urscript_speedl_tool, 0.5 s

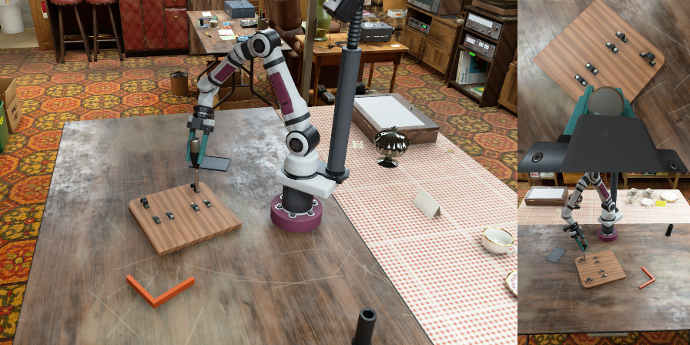R -189 772 1328, -17 87 -46, -94 0 35, 32. Camera 932, 2 52 85, 100 -3 0

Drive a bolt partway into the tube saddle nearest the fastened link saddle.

speedl(in_tool([-0.001, 0.002, 0.002, 0.00, 0.00, 0.00]), a=5)
rq_move(255)
